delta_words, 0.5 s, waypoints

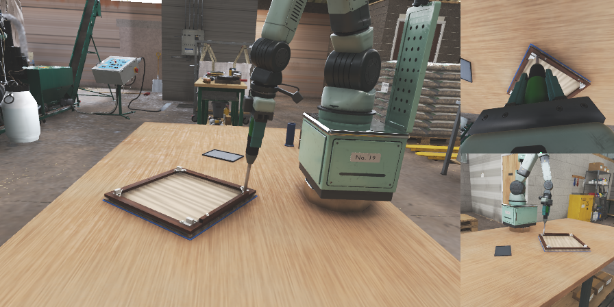R 77 209 828, -8 99 14, 11 15 -98, 35. Camera 396, 2 29 96, 100 -5 0

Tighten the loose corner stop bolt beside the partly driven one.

R left 6 up 1 away 9 tipnear 4 tipright 2 close 10
